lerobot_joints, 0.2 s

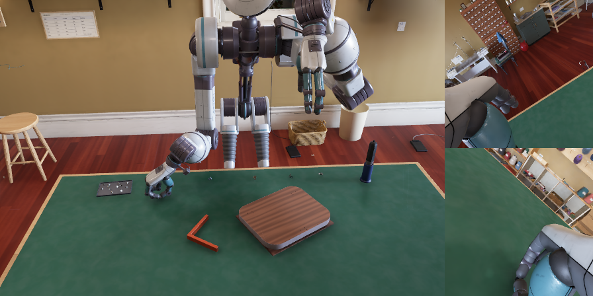R joints 27 0 11 116 -39 -103 51, 548 -413 772, -7 -3 -100, 20 -98 2, 0, tips 24 45 134, 27 68 136, 9 55 86. L joints 103 20 -34 91 40 -115 36, 810 109 1339, 0 0 -100, -100 0 0, 119, tips 21 14 152, 30 -130 154, 6 -130 154. Torso joints 476. Base. Camera 1793 -144 1795, -85 0 -53, 2 100 -3
{"right_j1.pos": 27.0, "right_j2.pos": -0.3, "right_j3.pos": 11.1, "right_j4.pos": 116.2, "right_j5.pos": -38.7, "right_j6.pos": -103.3, "right_j7.pos": 51.4, "right_grip.pos": 0, "right_thumb_x.pos": 24.3, "right_thumb_y.pos": 44.9, "right_thumb_z.pos": 133.8, "right_index_x.pos": 27.4, "right_index_y.pos": 67.8, "right_index_z.pos": 135.8, "right_middle_x.pos": 9.1, "right_middle_y.pos": 54.7, "right_middle_z.pos": 85.6, "left_j1.pos": 102.5, "left_j2.pos": 19.7, "left_j3.pos": -34.2, "left_j4.pos": 90.8, "left_j5.pos": 40.3, "left_j6.pos": -115.1, "left_j7.pos": 36.2, "left_grip.pos": 100, "left_thumb_x.pos": 21.4, "left_thumb_y.pos": 13.5, "left_thumb_z.pos": 151.9, "left_index_x.pos": 29.9, "left_index_y.pos": -129.6, "left_index_z.pos": 153.6, "left_middle_x.pos": 5.8, "left_middle_y.pos": -130.1, "left_middle_z.pos": 154.5, "t1.pos": 475.9, "forward.pos": 0.0, "left.pos": 0.0, "turn_left.pos": 0.0}

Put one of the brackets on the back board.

{"right_j1.pos": 25.5, "right_j2.pos": -0.5, "right_j3.pos": 11.2, "right_j4.pos": 117.9, "right_j5.pos": -38.0, "right_j6.pos": -101.9, "right_j7.pos": 60.9, "right_grip.pos": 0, "right_thumb_x.pos": 23.9, "right_thumb_y.pos": 47.6, "right_thumb_z.pos": 132.6, "right_index_x.pos": 27.8, "right_index_y.pos": 66.2, "right_index_z.pos": 134.4, "right_middle_x.pos": 9.0, "right_middle_y.pos": 54.7, "right_middle_z.pos": 85.5, "left_j1.pos": 102.7, "left_j2.pos": 19.6, "left_j3.pos": -34.2, "left_j4.pos": 90.8, "left_j5.pos": 40.2, "left_j6.pos": -115.2, "left_j7.pos": 36.2, "left_grip.pos": 100, "left_thumb_x.pos": 21.4, "left_thumb_y.pos": 13.5, "left_thumb_z.pos": 151.9, "left_index_x.pos": 29.9, "left_index_y.pos": -129.6, "left_index_z.pos": 153.6, "left_middle_x.pos": 5.8, "left_middle_y.pos": -130.1, "left_middle_z.pos": 154.5, "t1.pos": 475.3, "forward.pos": 0.0, "left.pos": 0.0, "turn_left.pos": 0.0}
